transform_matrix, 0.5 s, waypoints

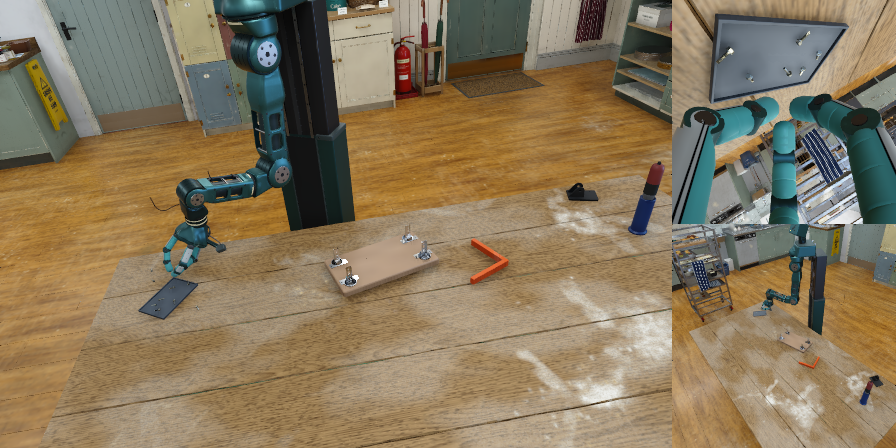R 424 -185 75, 60 -33 -72, 74 -12 67, 11, tips 0 -14 153, 12 7 153, -12 7 152. Base. Camera 1107 736 870, -72 -40 -56, -41 90 -11
matrix: 0.308 0.736 0.603 0.424 0.935 -0.118 -0.334 -0.185 -0.175 0.667 -0.724 0.075; gripper: 0.011; thumb: 0.000 -0.014 0.153; index: 0.012 0.007 0.153; middle: -0.012 0.007 0.152
base: 0.000 0.000 0.000

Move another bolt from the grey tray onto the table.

matrix: -0.199 0.755 0.625 0.437 0.789 0.501 -0.355 -0.189 -0.581 0.422 -0.696 0.073; middle: -0.012 0.007 0.153
